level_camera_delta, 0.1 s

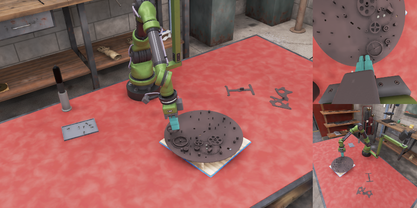R 24 823 977, 16 99 -2, -4 -1 -100, 6. Camera 917, -4 59 81, 100 6 0

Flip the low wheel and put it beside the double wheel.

R527512514500500500495
